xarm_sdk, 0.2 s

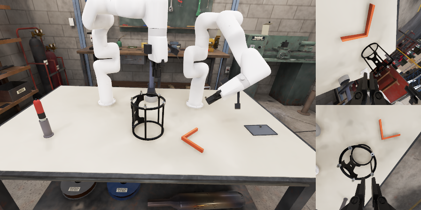R 430 37 353, 0 0 -100, 87 49 0, 13. L 408 318 211, 0 -79 -61, 69 -45 57, 4. Camera 1145 40 559, -89 1 -46, 0 100 3
right.set_servo_cartesian([430.0, 37.4, 353.0, 179.9, 0.0, 119.0])
right.set_gripper_position(127)
left.set_servo_cartesian([407.9, 318.4, 210.9, 137.2, 33.2, 30.3])
left.set_gripper_position(39)

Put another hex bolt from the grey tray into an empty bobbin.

right.set_servo_cartesian([429.9, 37.4, 353.0, 179.8, 0.0, 119.0])
left.set_servo_cartesian([411.1, 277.0, 224.8, 135.8, 44.0, 35.3])
left.set_gripper_position(31)
